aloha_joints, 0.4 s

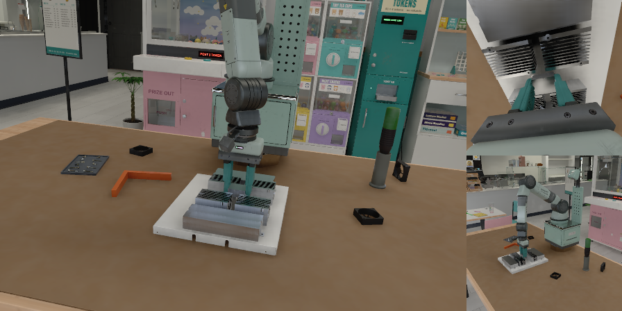R joints 5 50 15 119 -42 17 -133, 403 24 63, -1 -1 -100, -1 -100 1, 40. Camera 1210 152 428, -93 -17 -33, -20 98 7
[0.081, 0.869, 0.262, 2.069, -0.738, 0.303, -2.323, 0.43]

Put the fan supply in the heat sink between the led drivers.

[0.064, 0.892, 0.244, 2.059, -0.748, 0.284, -2.310, 0.01]
